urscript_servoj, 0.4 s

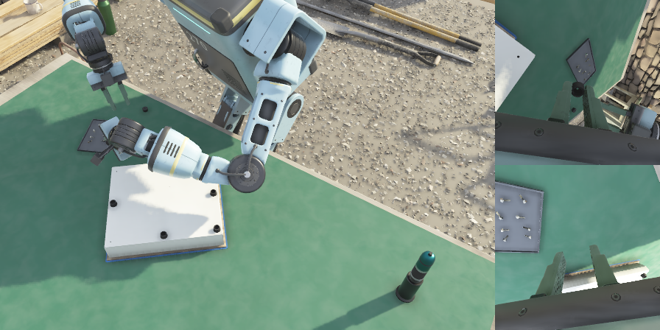R joints 97 59 -90 131 82 -63 2, 358 -155 884, -2 39 -92, -93 33 16, 36. L joints 66 25 -51 103 76 -70 55, 471 -11 899, 1 -73 -68, 0 -68 73, 17. Torso joints 435. Base. Camera 745 915 1819, -43 -49 -76, -76 65 0
servoj([1.6849, 1.0234, -1.5774, 2.2825, 1.4362, -1.0989, 0.0270]) # right
rq_move(173) # right
servoj([1.1603, 0.4349, -0.8817, 1.7891, 1.3271, -1.2231, 0.9679]) # left
rq_move(215) # left
set_torso([0.435])
set_base([0.000, 0.000, 0.0000])

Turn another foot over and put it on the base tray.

servoj([1.7144, 0.9217, -1.6566, 2.3102, 1.3780, -1.3418, 0.3278]) # right
servoj([1.3143, 0.3835, -1.0046, 1.7319, 1.2154, -1.4440, 1.1009]) # left
rq_move(255) # left
set_base([0.000, 0.000, 0.0001])
